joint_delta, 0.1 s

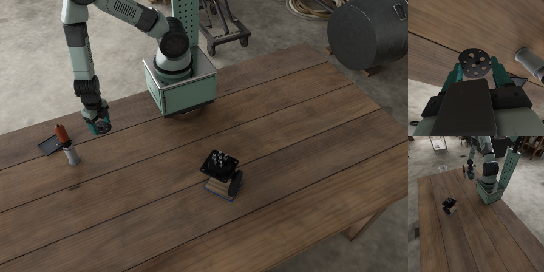R joints 100 44 21 130 -60 16 -61, 53 -382 92, 0 0 -100, 58 -81 0, 63. Camera 1028 -410 1113, -57 29 -77, 44 90 2

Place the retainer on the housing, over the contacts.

R421480469523535474622490
